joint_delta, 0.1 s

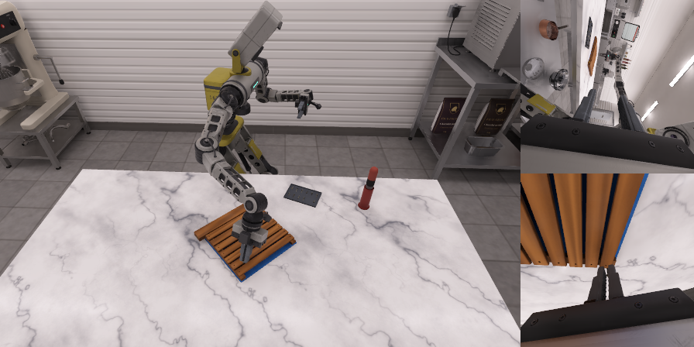R joints 52 82 -61 55 -113 73 -103, 327 -753 68, -7 -41 -91, 99 -17 0, 6. L joints -10 33 5 115 122 -81 -166, 309 142 140, 0 -100 1, 0 1 100, 40. Torso joints 342. Base. Camera 585 -1324 987, -25 72 -65, 95 31 -1

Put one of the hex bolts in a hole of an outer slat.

R487486490467472465505494 B500500500
